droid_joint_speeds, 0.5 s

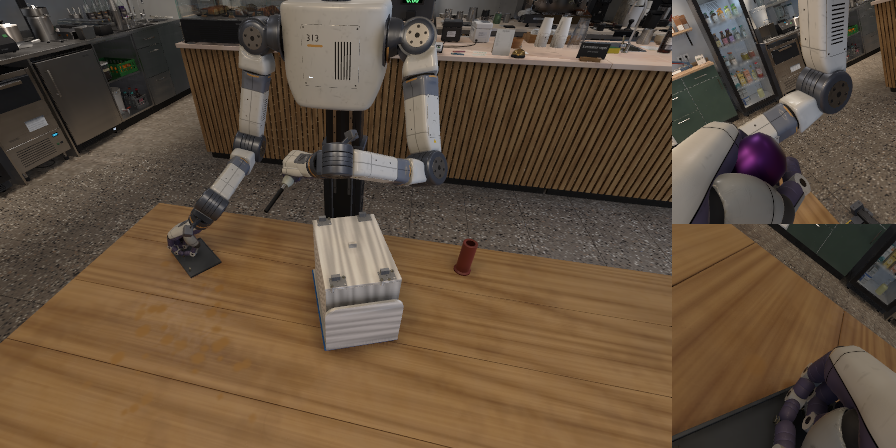R joints 4 12 -5 86 -29 -87 96, 469 -388 -3, 9 -6 -99, 3 -100 6, 0, tips 18 40 105, 19 54 107, 6 44 67, -10 41 60, -21 40 54. L joints 27 14 -39 103 89 -92 -41, 329 -45 237, -44 -22 -87, 24 90 -35, 0, tips 36 -65 102, 20 -35 71, 6 -34 70, -9 -32 64, -22 -31 61. Torso joints 799. Base. Camera 1103 223 712, -77 -16 -62, -21 98 0

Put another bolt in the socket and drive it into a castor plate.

[0.00, 0.01, 0.01, 0.08, 0.01, -0.06, -0.05, 0.99, 0.002, 0.005, -0.001, 0.001, -0.003, -0.001, 0.001, 0.000, 0.003, 0.000, -0.001, 0.002, 0.001, -0.001, 0.002, 0.00, 0.00, 0.00, 0.00, 0.00, 0.00, 0.00, 1.00, 0.000, 0.000, 0.000, 0.000, 0.000, 0.000, 0.000, 0.000, 0.000, 0.000, 0.000, 0.000, 0.000, 0.000, 0.000, 0.000, 0.000, 0.000, 0.000]
